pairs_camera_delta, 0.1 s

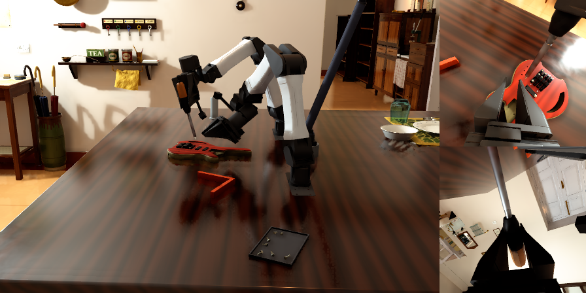R -121 -146 1565, -14 41 -90, 96 -18 -23, 29. L -51 -48 1579, -76 64 -7, -31 -27 91, 24. Camera 1262, 1 -96 -28

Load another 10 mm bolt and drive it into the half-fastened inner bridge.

R: position x=+7 y=+0 z=+14 rotation rx=+0.5 ry=+4.9 rz=+7.9 grip=-10 | L: position x=+0 y=+0 z=+0 rotation rx=-0.1 ry=+0.0 rz=-0.1
